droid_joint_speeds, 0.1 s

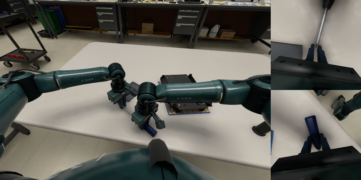R joints 81 12 -101 102 -102 79 -143, 364 18 780, 1 0 -100, -82 58 -1, 29. L joints 71 38 -85 98 -103 84 -65, 451 142 781, -3 -5 -100, -82 58 0, 12. Torso joints 326. Base. Head 10 45. Camera 109 14 1257, 70 12 -71, 17 -98 0

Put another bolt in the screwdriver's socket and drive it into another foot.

[0.00, 0.00, 0.00, 0.00, 0.00, 0.00, 0.00, 1.00, -0.01, 0.00, -0.01, 0.00, -0.01, -0.01, 0.00, 0.89, 0.000, 0.000, 0.000, 0.00, 0.00, 0.00]
